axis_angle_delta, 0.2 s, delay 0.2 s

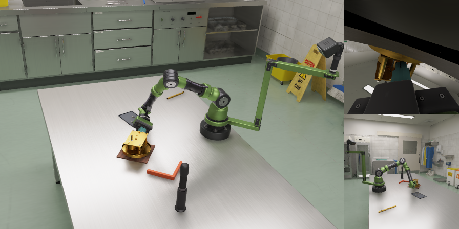R 314 -306 58, 92 36 -15, -38 78 -49, 1. Camera 1715 333 1079, -82 -28 -50, -36 93 7

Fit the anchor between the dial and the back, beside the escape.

position: -0.1 -0.1 0.0; gripper: 0.0
